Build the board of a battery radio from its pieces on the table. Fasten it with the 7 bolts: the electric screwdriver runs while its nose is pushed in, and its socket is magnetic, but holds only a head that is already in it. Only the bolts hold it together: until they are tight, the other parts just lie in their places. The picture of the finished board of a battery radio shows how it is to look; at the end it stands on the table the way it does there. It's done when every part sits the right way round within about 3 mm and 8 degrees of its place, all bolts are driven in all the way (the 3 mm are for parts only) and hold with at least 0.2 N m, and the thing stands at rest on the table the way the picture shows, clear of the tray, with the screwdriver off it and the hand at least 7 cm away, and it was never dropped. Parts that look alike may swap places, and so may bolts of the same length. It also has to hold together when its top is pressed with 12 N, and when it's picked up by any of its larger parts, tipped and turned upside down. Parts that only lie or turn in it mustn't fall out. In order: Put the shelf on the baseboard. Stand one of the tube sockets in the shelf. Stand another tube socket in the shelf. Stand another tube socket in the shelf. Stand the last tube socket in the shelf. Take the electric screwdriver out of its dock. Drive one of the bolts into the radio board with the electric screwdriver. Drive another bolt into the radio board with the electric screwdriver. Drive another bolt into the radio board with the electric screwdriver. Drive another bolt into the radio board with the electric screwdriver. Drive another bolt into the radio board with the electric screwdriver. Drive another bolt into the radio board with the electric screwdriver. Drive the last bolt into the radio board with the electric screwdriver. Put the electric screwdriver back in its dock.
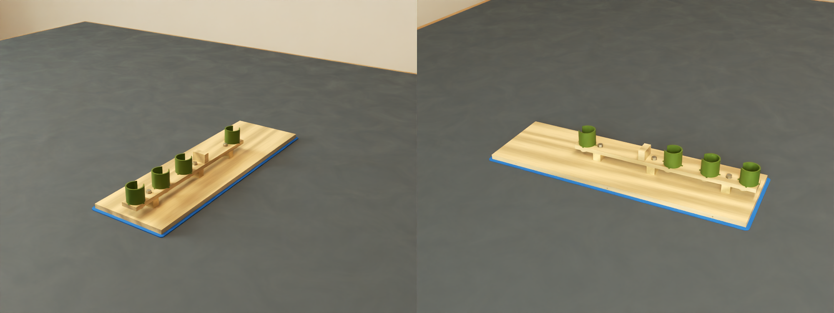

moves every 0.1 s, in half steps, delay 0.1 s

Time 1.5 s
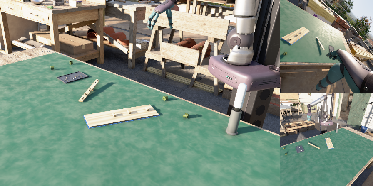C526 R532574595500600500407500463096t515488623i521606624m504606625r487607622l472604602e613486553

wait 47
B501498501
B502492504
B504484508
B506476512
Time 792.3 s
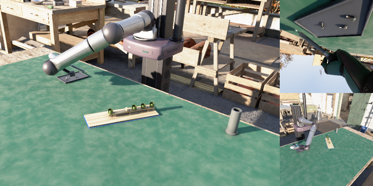C526 R405622610525455586469580551000t535565602i520538568m505537568r491532564l478531561e472575555

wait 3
Rr499510492
hold
hold
Rt499502497
hold
Rl500508488
Rt499502499r498510491
hold
hold
Rr499510492
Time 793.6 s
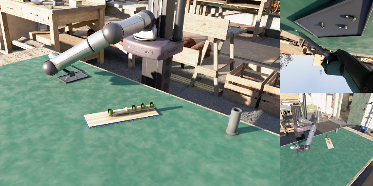C526 R405622610525455586469580551000t535565601i520538568m505537568r491532563l478531560e472575555

hold
Rt499502499
Rt499502500
Rl501509489
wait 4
Rt499503498
hold
hold
R508498494
R521496485496502500500
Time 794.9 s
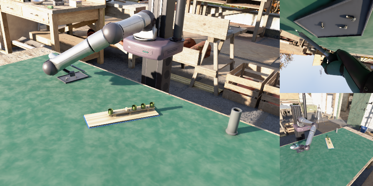C526 R405622610525455586469580551000t535565602i520538568m505537568r491532563l478531561e472575555

R540496473490504503500
R557494466482506505500t499503498
R573496467474512507500
R584496470467518510500e550430483
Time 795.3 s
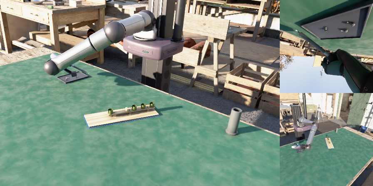C526 R409621607526458587469581549000t535565602i520538568m505537568r491532563l478531561e475572553

R592500477462524513500
R594502485460530514500
R595504492463536515500
R593502497466540513500r500510492
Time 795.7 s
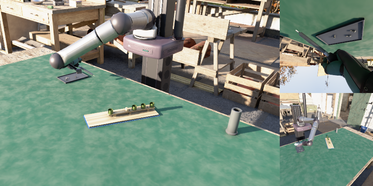C526 R423622603538475589469587538000t535565602i520538568m505537568r491532563l478531561e483561551

R592502495471542513500
R591502493472546512500t499503497
R592504491476548510500e515448512
R594506490478548509500r499510492
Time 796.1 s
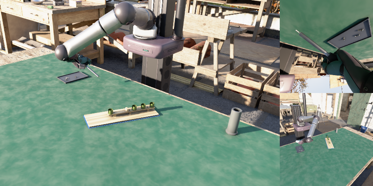C526 R438623601557492582470591530000t535565602i520538568m505537568r491532564l478531561e486550552

R597506488479550507500
R598506485480550506500t499502499
R600504480484552504500
R600504475486552503500e517464511
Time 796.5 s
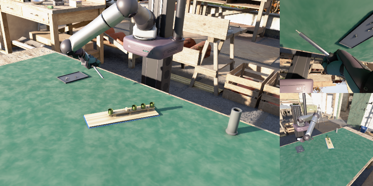C526 R453625599576503565474593527000t535566601i520538568m505537568r491532564l478531561e489542554

R601500473489552501500
R601498468493552499500t499502499
R602494463495552498500
R601490457498554496500t499502500r498510492
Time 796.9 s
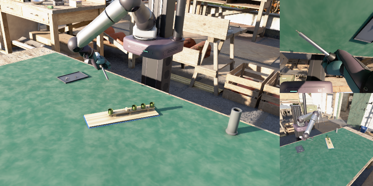C526 R470626593591507541481594527000t535566601i520538568m505537568r491532564l478531561e492536556

R601486448500554496500e533470508
R600484441503552494500
R598482433504552491500
R597478430506552490500l500508489
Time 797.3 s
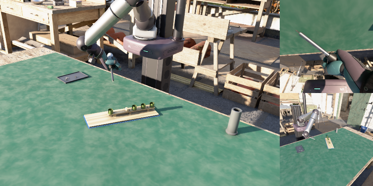C526 R486624584599504514491595531000t535565602i520538568m505537568r490532564l478531561e496531557

R595474426510552488500t499503498e545468513
R591468424512550489500
R588464418515548485500r499510492
R587462412517546485500e555466519
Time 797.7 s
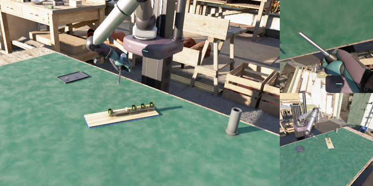C526 R500621572599499487506593536000t535565602i520538568m505537568r490532564l478531561e503526559

R584460409519546481500
R578462408521544480500
R572460409523544479500t499503497e546470524
R568458409522542477500
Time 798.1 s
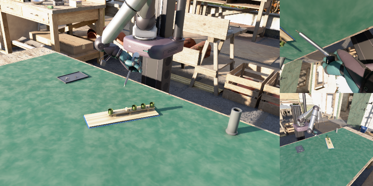C526 R513615557593492463524588541000t535565602i520538568m505537568r491532564l478531561e510521562

R561456410524542476500
R555456411526540476500e532472526
R544458412527538475500r500510492l501509489
R538460413526538473500t499502499
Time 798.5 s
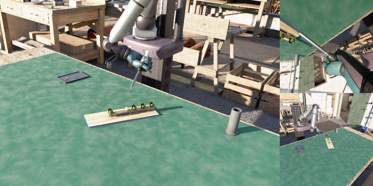C526 R523609542581487443544579543000t535566601i520538568m505537568r491532564l478531561e516516566

R532464414526536473500
R528468414526536471500e512488514
R520470417526534468500
R514476418526534468500
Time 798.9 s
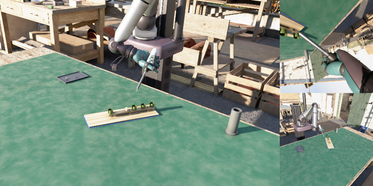C526 R527603527566485426563565543000t535566601i520538568m506537568r491532564l478531561e518513569

R509478421526532468500t499502499
R503482422528532467500
R497486425528530467500r499510491e495504496
R494488427527530466500
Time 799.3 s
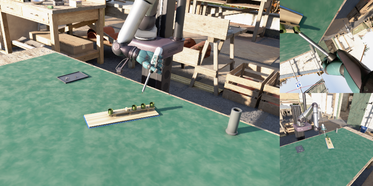C526 R529600514549487414580547539000t535565601i520538568m506537568r491532564l478531561e518513569

R491494430527530466500
R487498432527530466500t499502499r498510492
R486504438527528466500
R483508441526526468500e488516486
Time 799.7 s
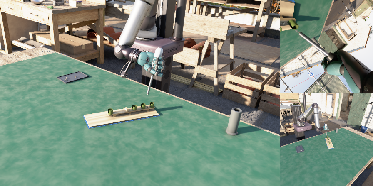C526 R527599502533492406592526530000t535565601i520538568m506537568r491532563l478531561e516514568

R485518454523520475500
R490530467518514482500l500508489
R493538481512510489500
R496538493506506495500
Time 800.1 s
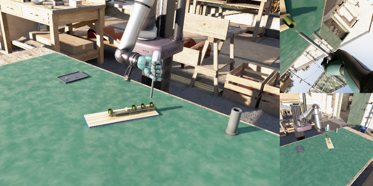C526 R524602494521500402597508521000t535565602i520538568m506537568r491532564l478531561e514517565

R496528500i502508489
hold
R499506503t499502500r499510491
hold
